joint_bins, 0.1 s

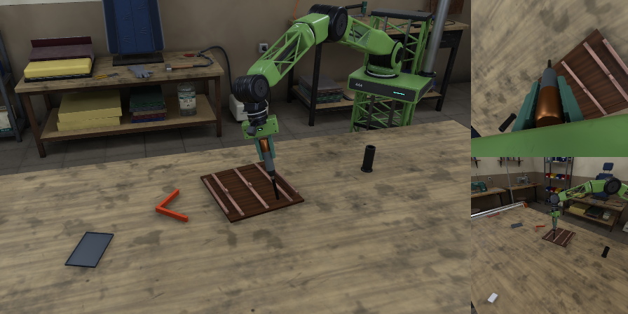R joints 4 65 47 19 70 137, 1146 3 210, 0 30 -95, 53 -81 -26, 30. Torso joints 700. Base. Camera 2111 605 874, -69 -53 -50, -60 80 -1

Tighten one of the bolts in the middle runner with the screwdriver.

126 127 130 120 126 122 48 128 128 128 128
